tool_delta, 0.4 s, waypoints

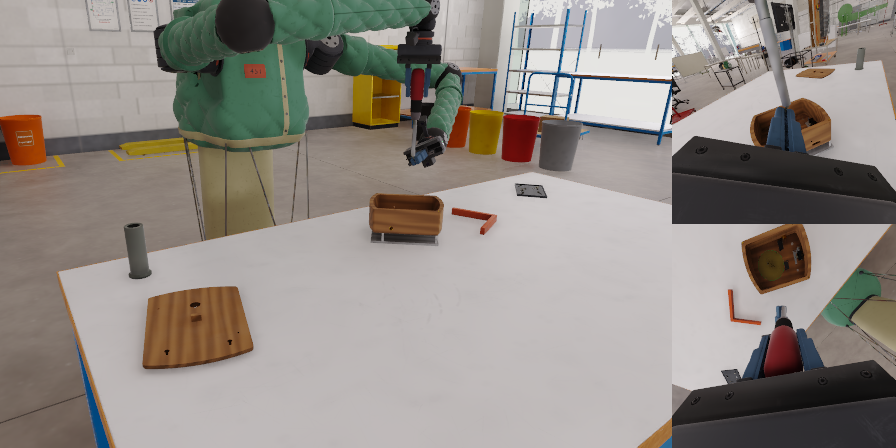R 216 116 1342, 0 100 0, -98 0 18, 35. L 226 300 1346, -40 9 -91, -81 44 40, 2. Camera 477, 0 34 94, 100 -1 0

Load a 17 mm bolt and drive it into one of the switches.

R499500499500500500465 L502502499498500473498
